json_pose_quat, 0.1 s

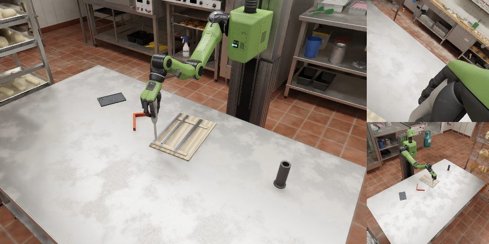R 730 -56 183, 8 3 -100, 98 20 9, 21, tips 15 17 124, 24 52 126, 6 54 126, -10 43 56. Base. Camera 1399 643 845, -63 -50 -59, -62 78 0
{"arm": {"position": [0.730, -0.056, 0.183], "rotation": [0.021, 0.630, 0.775, 0.038], "gripper": 0.021, "thumb": [0.015, 0.017, 0.124], "index": [0.024, 0.052, 0.126], "middle": [0.006, 0.054, 0.126], "ring": [-0.010, 0.043, 0.056]}, "base": [0.000, 0.000, 0.000]}

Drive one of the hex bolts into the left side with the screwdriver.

{"arm": {"position": [0.731, -0.056, 0.181], "rotation": [0.021, 0.630, 0.775, 0.037], "gripper": 0.006, "thumb": [0.016, 0.037, 0.120], "index": [0.021, 0.042, 0.121], "middle": [0.005, 0.043, 0.120]}}
